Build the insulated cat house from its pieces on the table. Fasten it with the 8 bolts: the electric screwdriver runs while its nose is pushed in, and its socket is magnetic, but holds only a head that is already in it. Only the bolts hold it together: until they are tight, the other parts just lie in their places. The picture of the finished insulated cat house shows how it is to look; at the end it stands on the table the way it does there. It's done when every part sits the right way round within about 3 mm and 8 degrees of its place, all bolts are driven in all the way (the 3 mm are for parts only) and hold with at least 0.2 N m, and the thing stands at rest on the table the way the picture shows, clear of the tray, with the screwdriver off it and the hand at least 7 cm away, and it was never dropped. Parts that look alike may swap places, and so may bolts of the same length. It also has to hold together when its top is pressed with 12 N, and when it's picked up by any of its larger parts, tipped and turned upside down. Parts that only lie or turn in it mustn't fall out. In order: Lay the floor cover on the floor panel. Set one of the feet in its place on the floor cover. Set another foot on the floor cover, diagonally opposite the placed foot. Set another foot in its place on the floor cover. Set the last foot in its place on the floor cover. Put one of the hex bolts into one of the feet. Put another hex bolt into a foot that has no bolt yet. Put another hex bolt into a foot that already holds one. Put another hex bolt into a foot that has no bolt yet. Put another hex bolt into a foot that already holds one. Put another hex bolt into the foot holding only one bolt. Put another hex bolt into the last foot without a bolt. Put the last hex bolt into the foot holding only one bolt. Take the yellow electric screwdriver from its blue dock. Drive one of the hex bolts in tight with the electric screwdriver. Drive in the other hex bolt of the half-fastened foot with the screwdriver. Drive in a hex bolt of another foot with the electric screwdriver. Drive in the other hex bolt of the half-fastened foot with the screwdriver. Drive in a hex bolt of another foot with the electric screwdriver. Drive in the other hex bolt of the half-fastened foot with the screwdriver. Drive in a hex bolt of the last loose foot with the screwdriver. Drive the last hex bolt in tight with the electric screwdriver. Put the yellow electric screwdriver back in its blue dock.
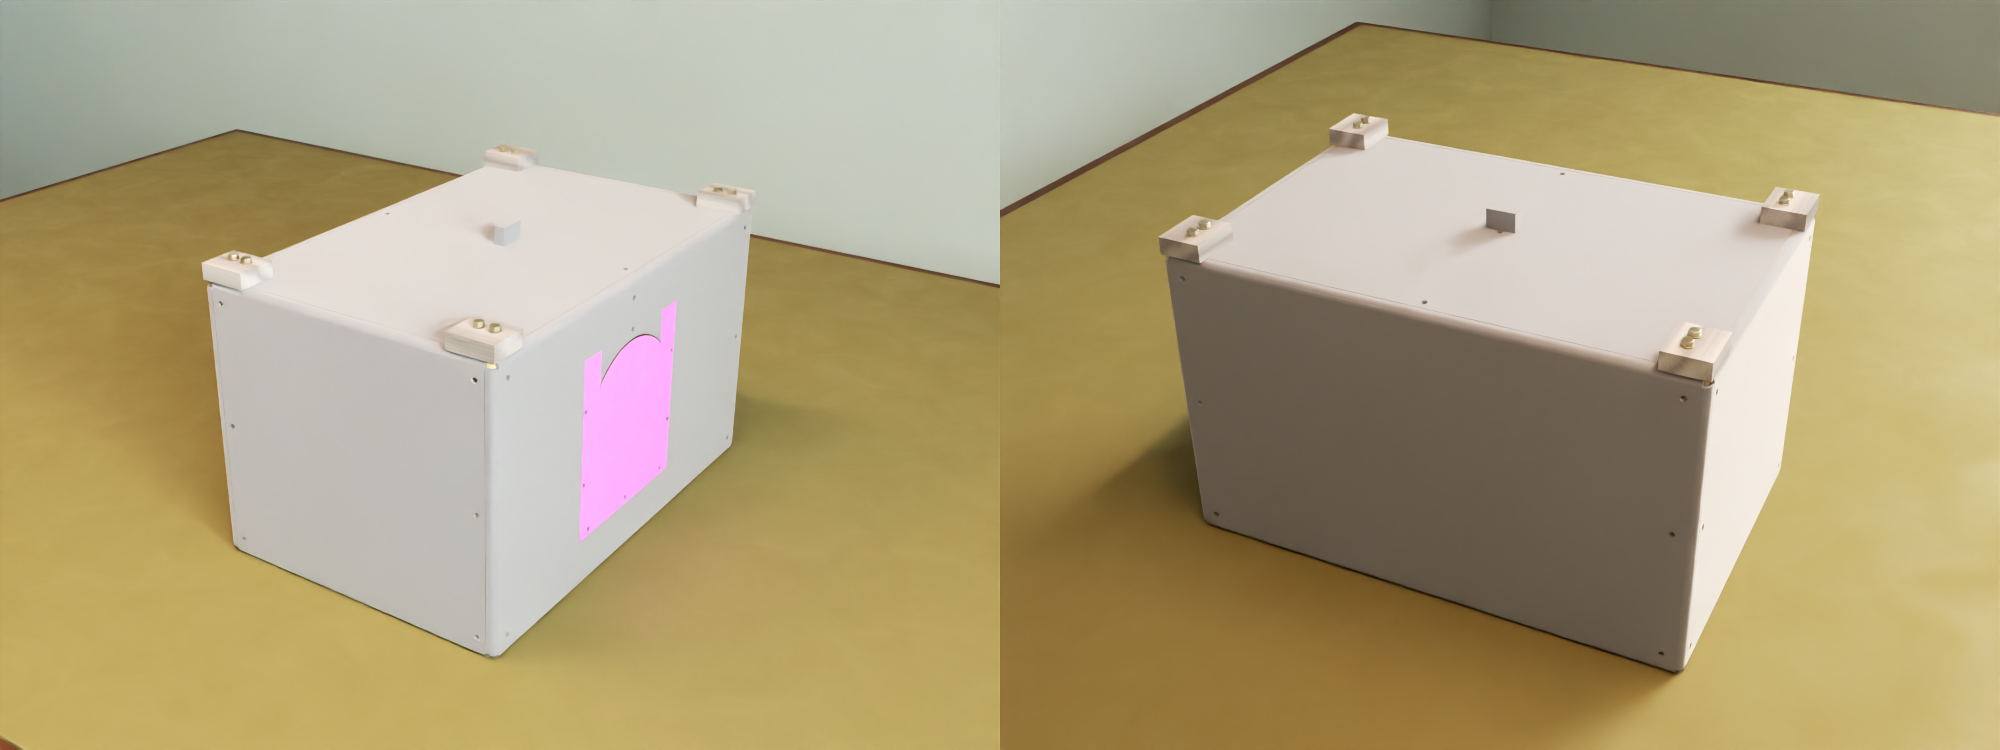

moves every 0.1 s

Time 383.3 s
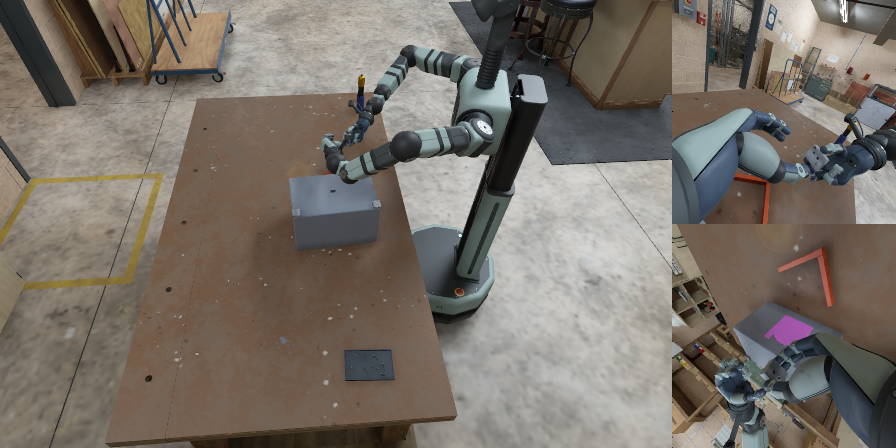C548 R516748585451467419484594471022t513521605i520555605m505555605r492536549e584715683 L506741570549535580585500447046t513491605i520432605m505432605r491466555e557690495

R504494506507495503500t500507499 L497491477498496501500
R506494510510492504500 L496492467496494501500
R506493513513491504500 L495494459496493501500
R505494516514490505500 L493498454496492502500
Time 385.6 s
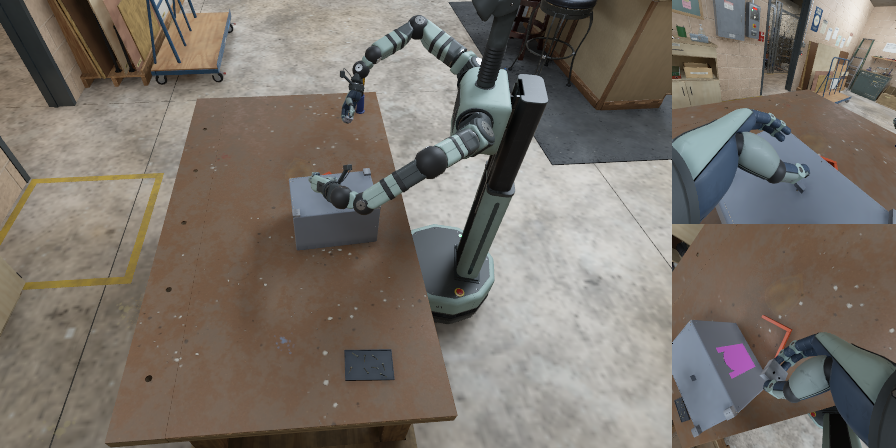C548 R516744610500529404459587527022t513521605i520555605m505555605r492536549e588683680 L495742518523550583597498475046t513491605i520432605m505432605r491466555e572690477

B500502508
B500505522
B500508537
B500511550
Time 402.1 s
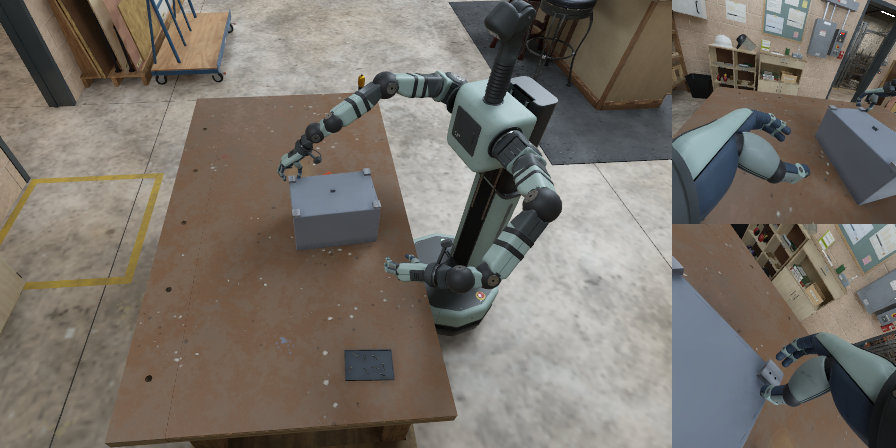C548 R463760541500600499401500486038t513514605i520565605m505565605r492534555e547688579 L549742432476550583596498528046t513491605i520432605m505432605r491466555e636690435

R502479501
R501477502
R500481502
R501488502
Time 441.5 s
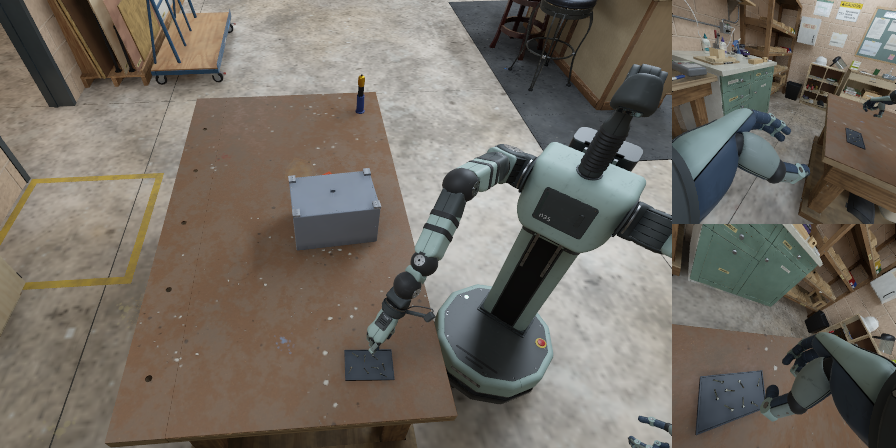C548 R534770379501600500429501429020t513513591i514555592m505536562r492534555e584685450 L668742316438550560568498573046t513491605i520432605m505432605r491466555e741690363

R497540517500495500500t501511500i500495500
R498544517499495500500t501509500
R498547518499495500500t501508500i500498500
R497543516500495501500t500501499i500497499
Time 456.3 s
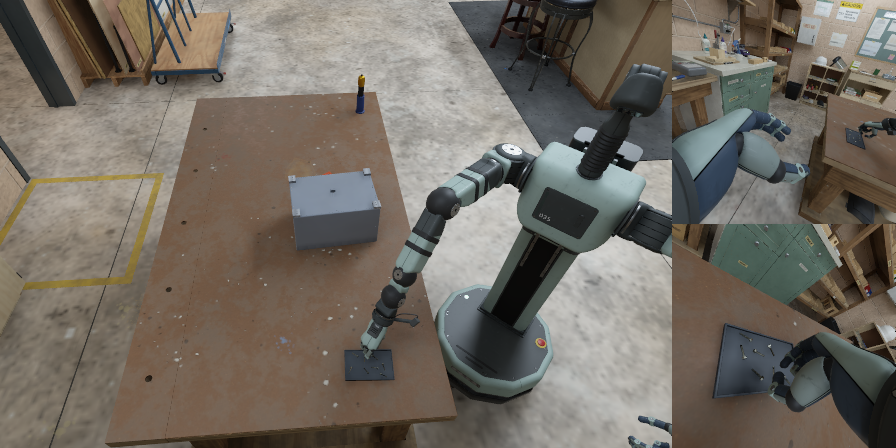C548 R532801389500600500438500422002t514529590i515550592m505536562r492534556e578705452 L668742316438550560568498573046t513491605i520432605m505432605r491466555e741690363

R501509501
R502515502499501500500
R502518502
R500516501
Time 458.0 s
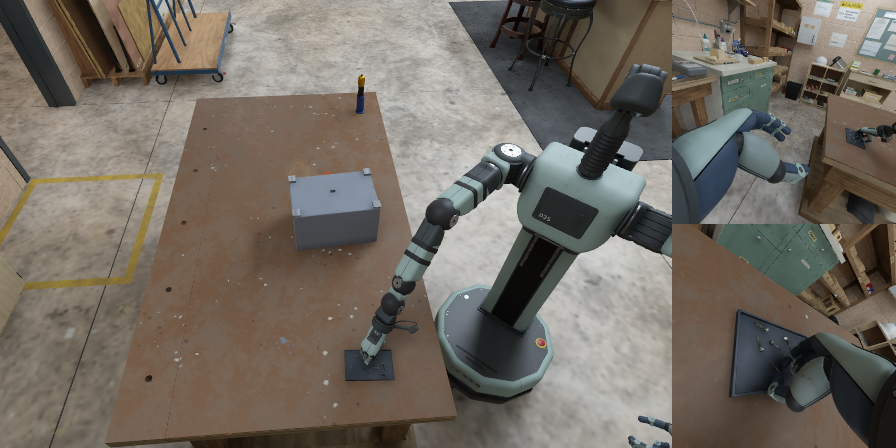C548 R533811389500600500437500422002t514529590i515550592m505536562r492534556e579714451 L668742316438550560568498573046t513491605i520432605m505432605r491466555e741690363

R501502502500501499500
R501503502
R501503502
R500499502
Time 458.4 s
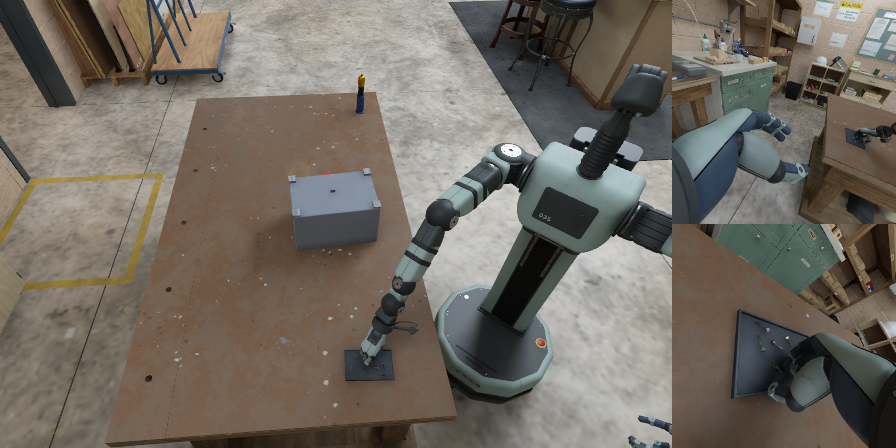C548 R533812389500600500436500423002t514529590i515550591m505536562r492534556e579715451 L668742316438550560568498573046t513491605i520432605m505432605r491466555e741690363

R501499502i500501501
hold
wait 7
R501501502i499500500
R501502502
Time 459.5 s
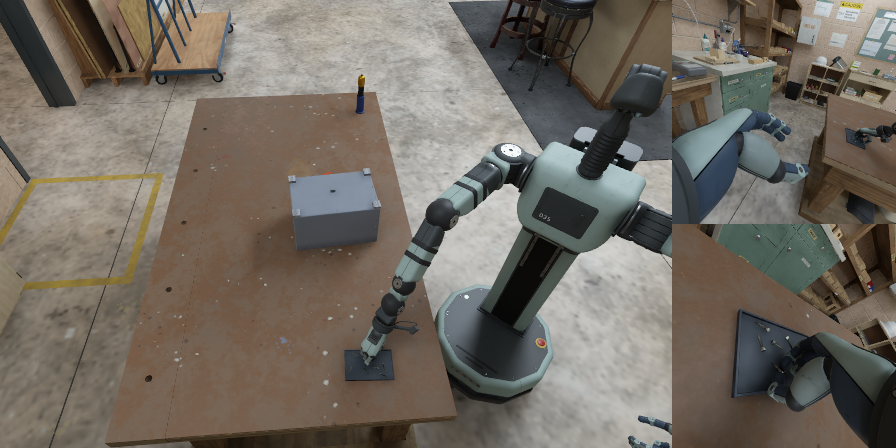C548 R533812389501600500436500423002t514529590i515550592m505536562r492534556e579715451 L668742316438550560568498573046t513491605i520432605m505432605r491466555e741690363

Rt500501500i500499500
Rt500505500i500496500
hold
R500502502i500496501
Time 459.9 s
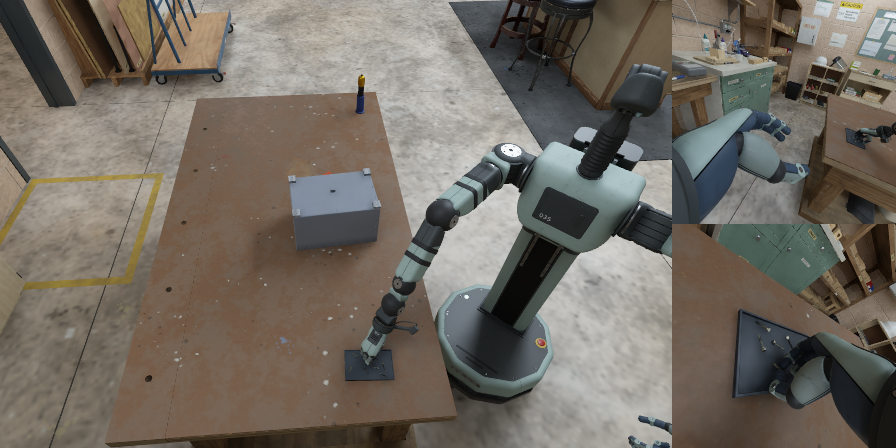C548 R533812389501600500436500423000t514533590i516547591m505536562r492534556e579715451 L668742316438550560568498573046t513491605i520432605m505432605r491466555e741690363

Rt500503500i500496501
Rt500503500i500496500
R501503503t500499500i500500501
Rt501501498i501499499m500500499r500500499
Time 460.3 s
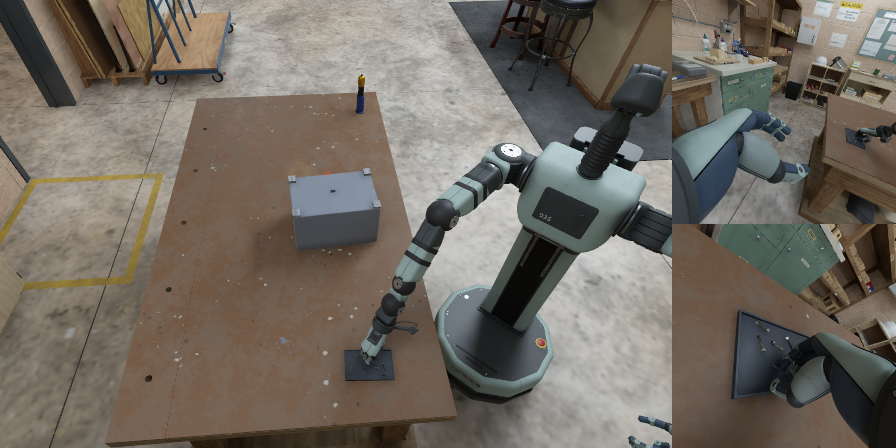C548 R533812389500600499436500423000t514533591i516545591m505536562r492534556e579715451 L668742316438550560568498573046t513491605i520432605m505432605r491466555e741690363

Rt501503498i501497498m500500497r500500497
hold
R501502502m500500497
Rm500500497r500500498
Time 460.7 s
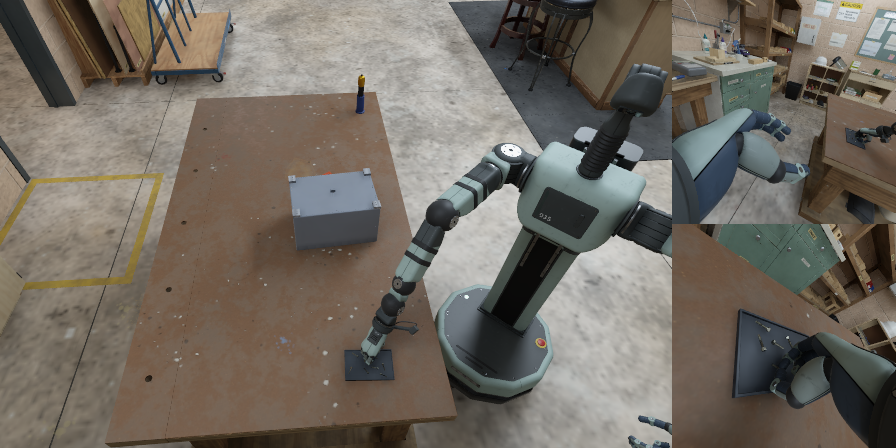C548 R533812389501600500436500423000t514534590i516544591m505536559r492534553e579715451 L668742316438550560568498573046t513491605i520432605m505432605r491466555e741690363

Rr500500498
Rm500500497r500500498
Rr500500498
Rr500501498
R500500502t501502499i500498500m500501499
R500497502i500499500e503499497
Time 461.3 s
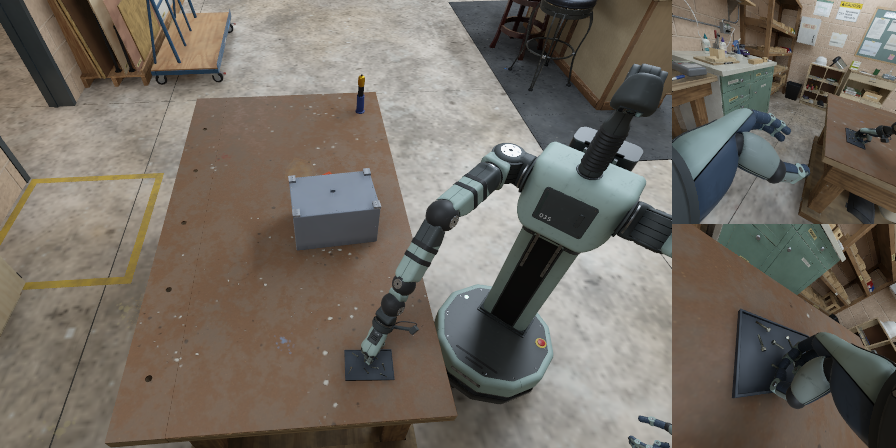C548 R533812389501600500436500423000t515534590i516545591m505537555r492535549e579715451 L668742316438550560568498573046t513491605i520432605m505432605r491466555e741690363

R500494502t501501500
R500491502m500500501r500500501
R501488501m500499502r500500502
R501486501t500501500m500499503
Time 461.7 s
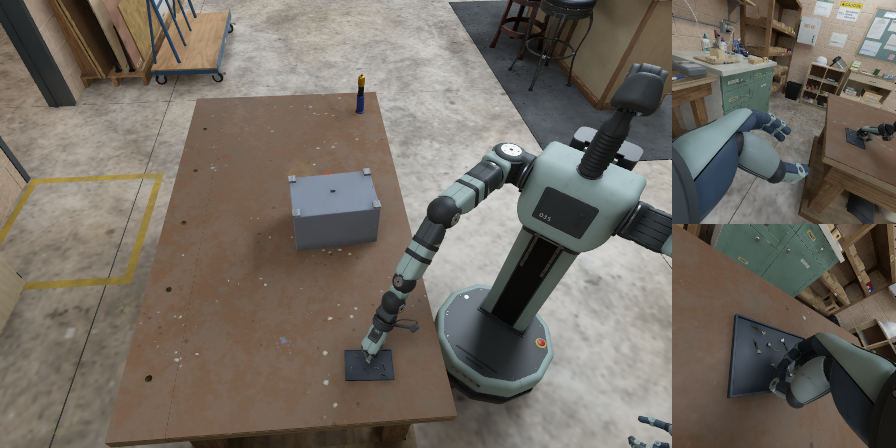C548 R533809389501600500436500423000t515534590i516545591m505537556r492535550e579712450 L668742316438550560568498573046t513491605i520432605m505432605r491466555e741690363

R501490502
Rr500500501
hold
hold
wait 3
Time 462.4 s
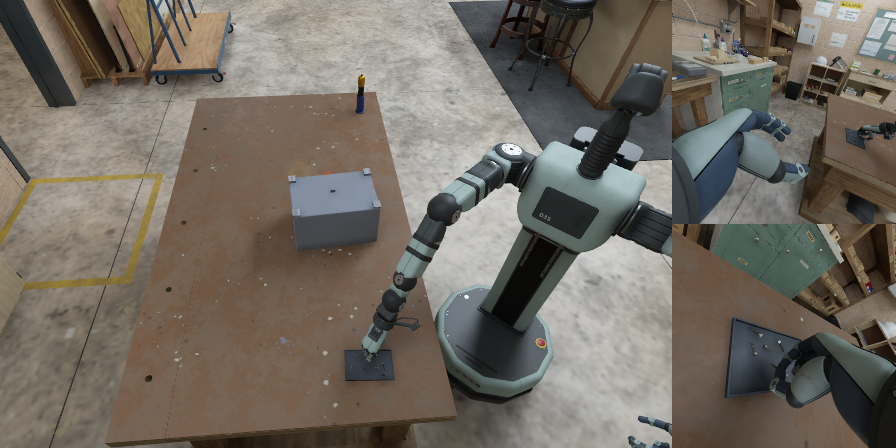C548 R533807389501600500436500423000t515534590i516545591m505536558r492535552e579709450 L668742316438550560568498573046t513491605i520432605m505432605r491466555e741690363

hold
hold
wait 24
Rt499501500
hold
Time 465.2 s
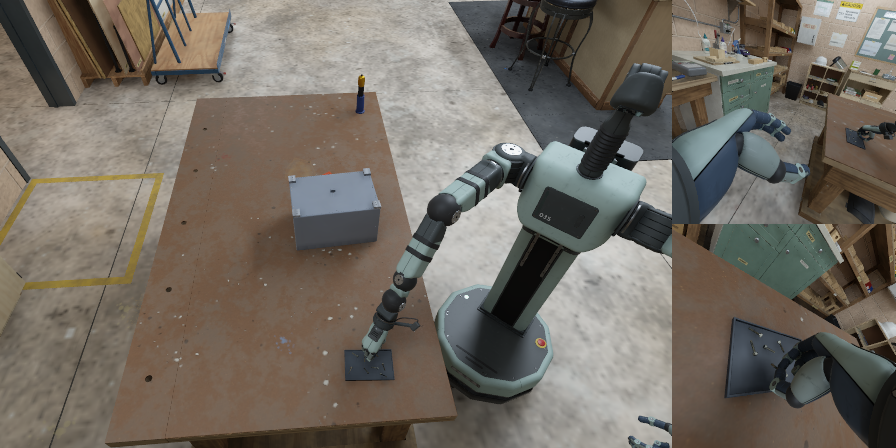C548 R533807389501600500436500423000t515534590i516545591m505536558r492535552e579709450 L668742316438550560568498573046t513491605i520432605m505432605r491466555e741690363

hold
hold
hold
hold
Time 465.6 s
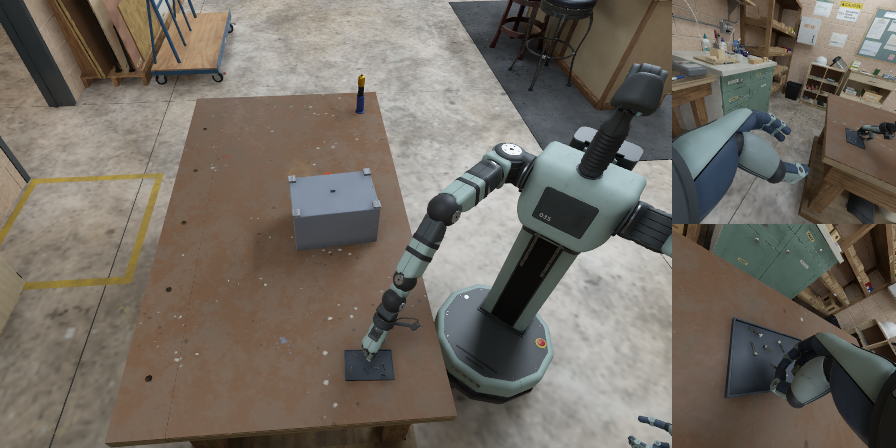C548 R533807389501600500436500423000t514534590i516545591m505536558r492535552e579709450 L668742316438550560568498573046t513491605i520432605m505432605r491466555e741690363

hold
hold
hold
hold
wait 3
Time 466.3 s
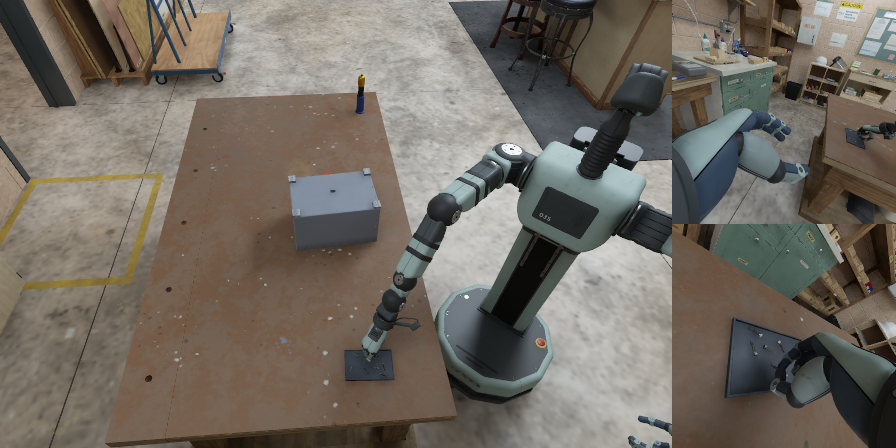C548 R533807389501600500436500423000t514534590i516545591m505536558r492535552e579709450 L668742316438550560568498573046t513491605i520432605m505432605r491466555e741690363

Rt501501499
hold
hold
Rt500501500
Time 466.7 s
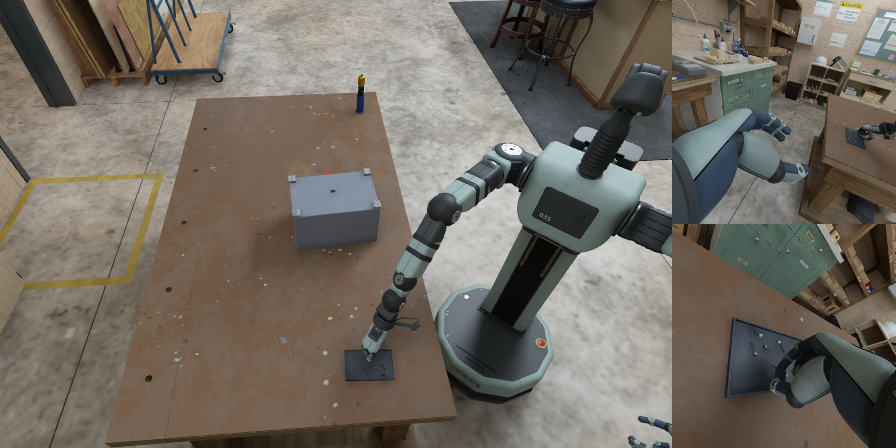C548 R533807389501600500436500423000t515534590i516545591m505536558r492535552e579709450 L668742316438550560568498573046t513491605i520432605m505432605r491466555e741690363

hold
hold
hold
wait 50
R501496502499499501500
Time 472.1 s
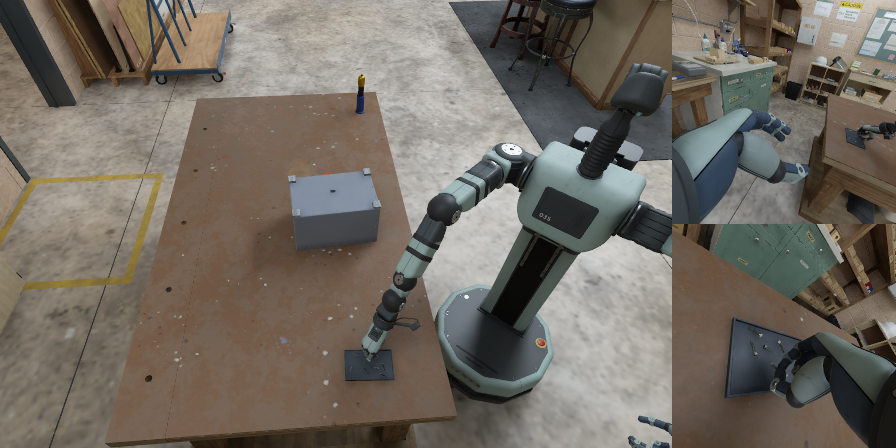C548 R533807389501600500436500423000t515534590i516545591m505536558r492535552e579709450 L668742316438550560568498573046t513491605i520432605m505432605r491466555e741690363

R501491504499498502500
R501482509499496504500
R502474514498494506500
R503464519497492508500
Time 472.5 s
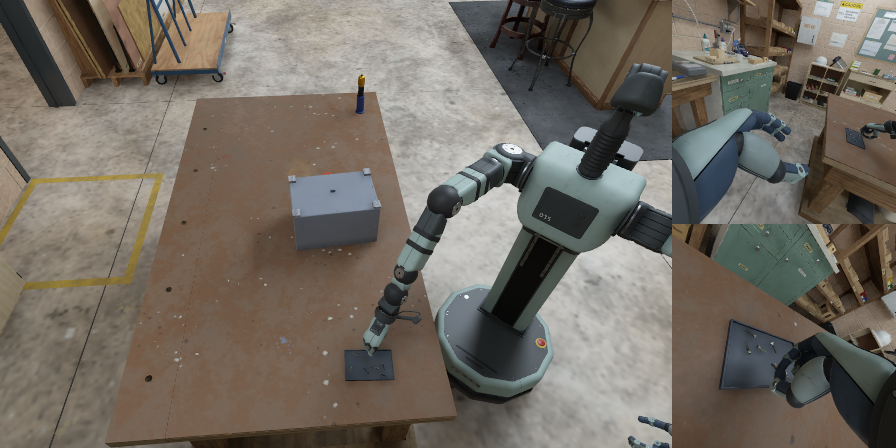C548 R534800392495600498441495420000t515534590i516545591m505536558r492535552e578700452 L668742316438550560568498573046t513491605i520432605m505432605r491466555e741690363

R504458523498491510500
R504455525498490512500
R503458525499489513500
R502462523500489514500
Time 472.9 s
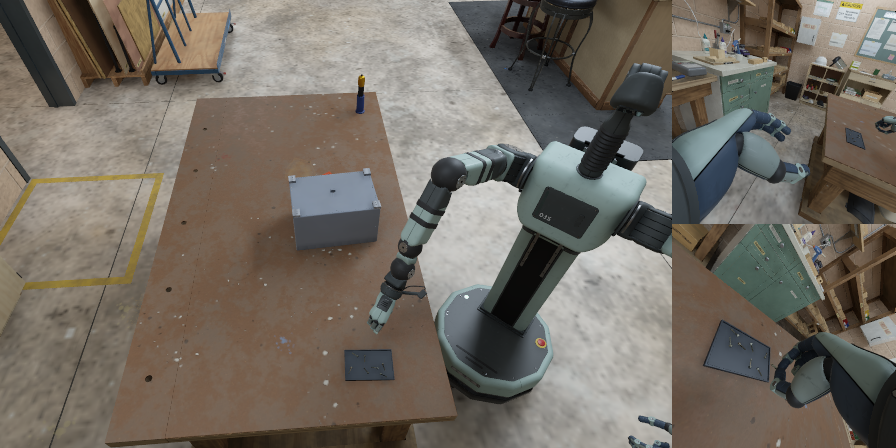C548 R535785400481598494453485413000t515534590i516545591m505536558r492535552e579681459 L668742316438550560568498573046t513491605i520432605m505432605r491466555e741690363

R502465521501490515500
R502468518502491515500
R501469514502492516500
R500472511503492516500
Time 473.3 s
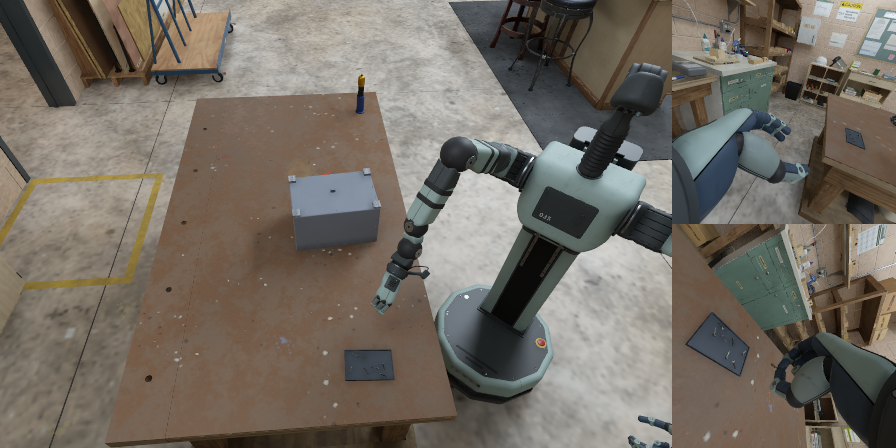C548 R535770407461592491470478407000t515534590i516545591m505536558r492535552e583669462 L668742316438550560568498573046t513491605i520432605m505432605r491466555e741690363

R499474510503493516500
R499477508504494516500
R498479506504494516500
R498481503504494517500
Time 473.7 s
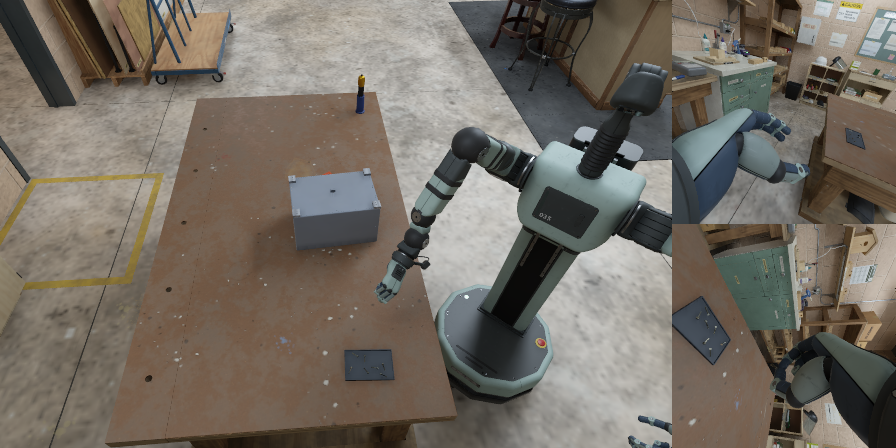C548 R534758411440579491486478403000t515534590i516545591m505536558r492535552e589662462 L668742316438550560568498573046t513491605i520432605m505432605r491466555e741690363

R497484501505495517500
R496487500504496516500
R496490499504497514500
R497493500503497511500
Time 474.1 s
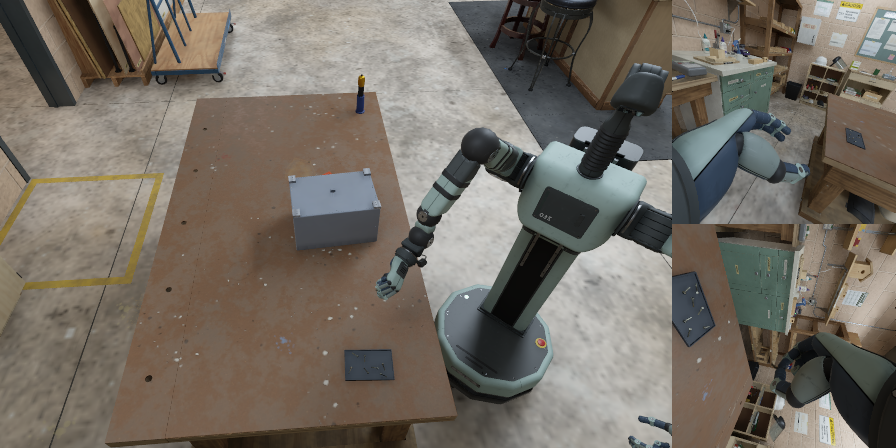C548 R532752410424564491497482402000t515534590i516545591m505536558r492535552e594661459 L668742316438550560568498573046t513491605i520432605m505432605r491466555e741690363

R498495501502498507500
R499497502501499504500
hold
hold
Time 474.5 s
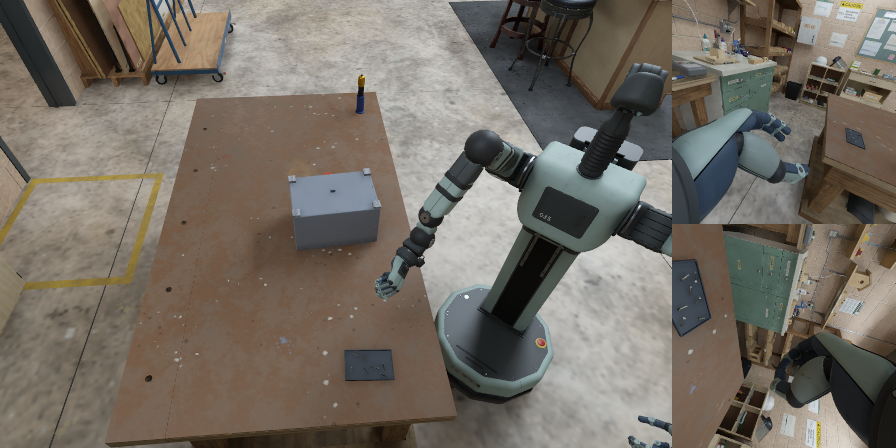C548 R531750410419558491500485401000t515534590i516545591m505536558r492535552e595661457 L668742316438550560568498573046t513491605i520432605m505432605r491466555e741690363

hold
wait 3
B499499500
B494496500
B486491500
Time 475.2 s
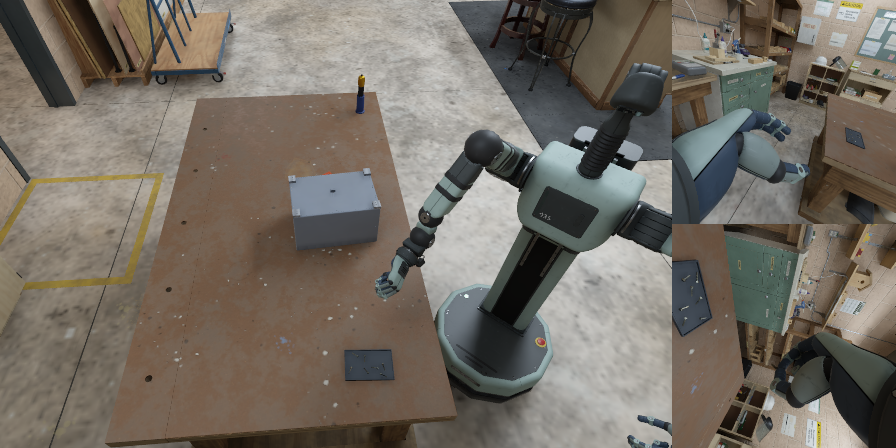C548 R531751410419558491500485401000t515534590i516545591m505536558r492535552e595661458 L668743316438550560568498573046t513491605i520432605m505432605r491466555e741690364

B477485499
B469479499
Rt501501499 B462475499
B456471499
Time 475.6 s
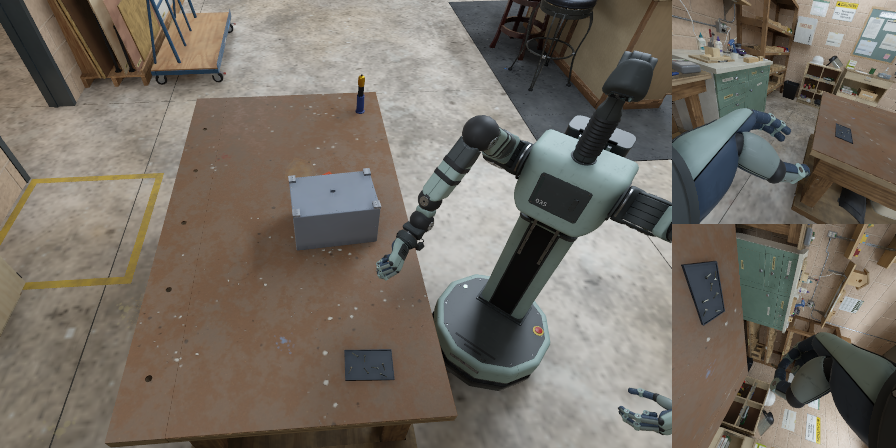C548 R533750429419558491500484401000t515534590i516545591m505536558r492535552e597661473 L669742334438550560569498573046t513491605i520432605m505432605r491466555e742689378

B450467498
B446464498
Rt500501500 B443463499
B442461499
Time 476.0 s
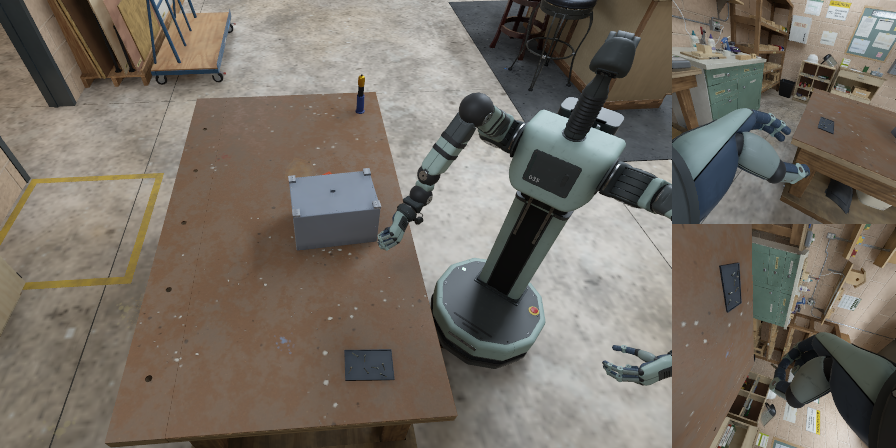C548 R536750456419558491500484401000t515534590i516545591m505536558r492535552e600661499 L672742361438550560569498572046t513491605i520432605m505432605r491466555e745690404

B440460498
B441461498
B443463498
B447465499
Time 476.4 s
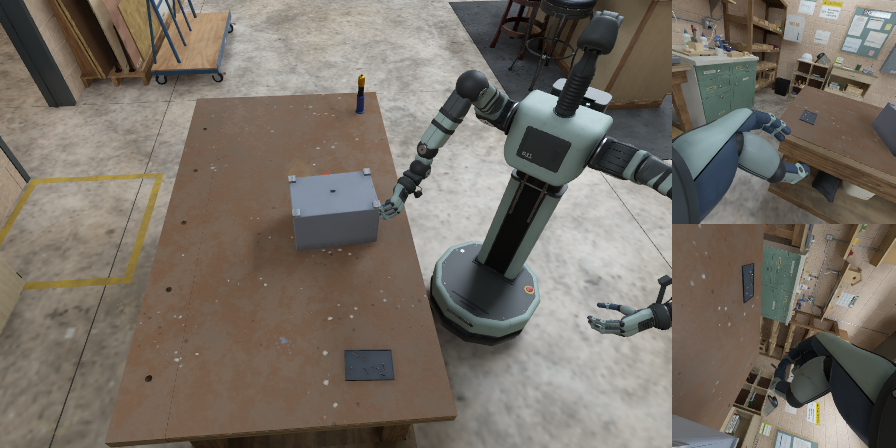C548 R539750487419558492499484401000t515534590i516545591m505536558r492535552e604661529 L675742391438551560569498572046t513491605i520432605m505432605r491466555e748690433

B451467499
B455470499
B462475499
B470480499
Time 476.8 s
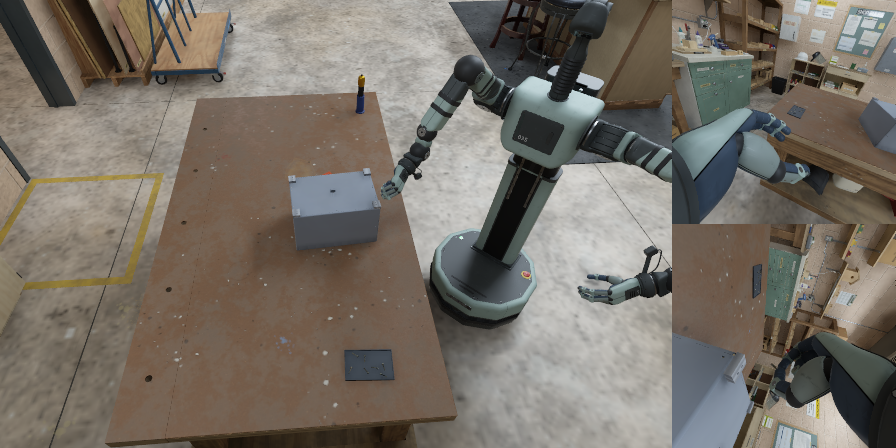C548 R542750508419558492499484401000t515534590i516545591m505536558r492535552e607661552 L677742412438551560569498572046t513491605i520432605m505432605r491466555e750690455

B478485499
B486491499
B494496500
hold
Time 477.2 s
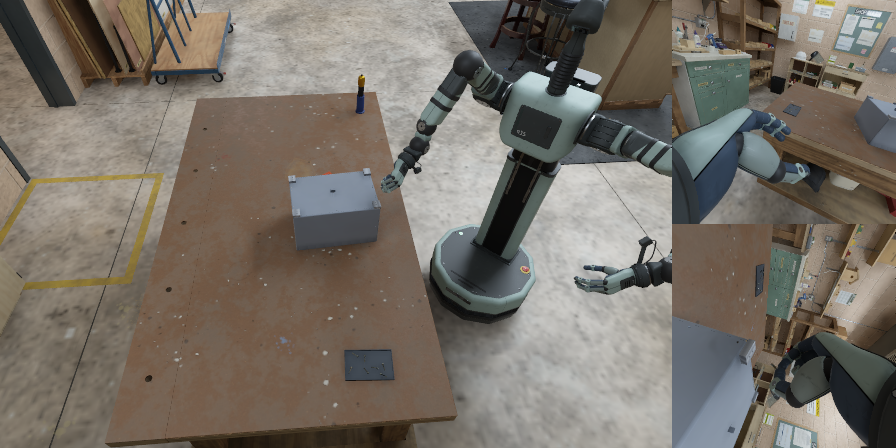C548 R543751514419558492499484401000t515534590i516545591m505536558r492535552e608661560 L677742418439551561570498572046t513491605i520432605m505432605r491466555e751690463

hold
hold
hold
hold
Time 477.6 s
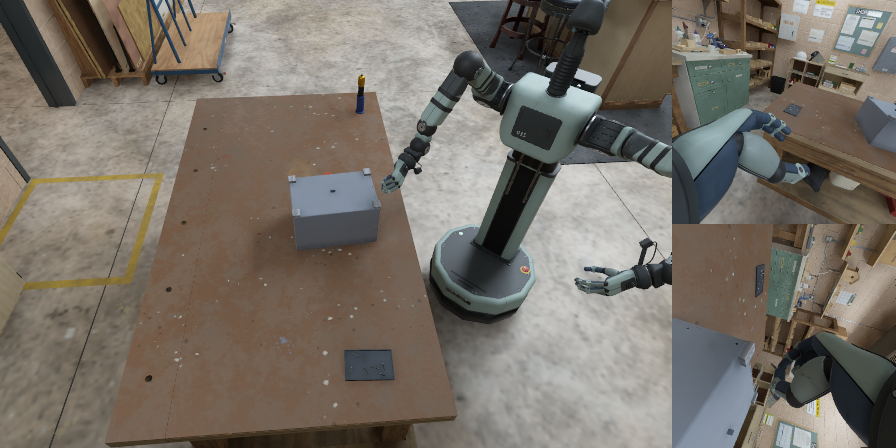C548 R543750513419558492499485401000t515534590i516545591m505536558r492535552e608661560 L678742417439550561570498572046t513491605i520432605m505432605r491466555e751690463

hold
hold
hold
hold
